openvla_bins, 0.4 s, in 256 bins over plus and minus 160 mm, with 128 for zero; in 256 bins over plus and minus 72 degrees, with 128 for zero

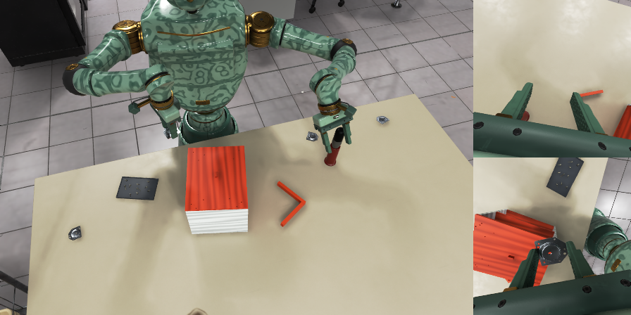R -213 -91 1146, 1 58 82, -58 -66 47, 46. L 328 -42 1159, 31 84 44, -91 40 -13, 62. Base. Camera 1219, -2 -58 -82

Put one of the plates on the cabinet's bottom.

172 153 174 128 119 116 84 128 128 128 128 128 128 145 128 128 128
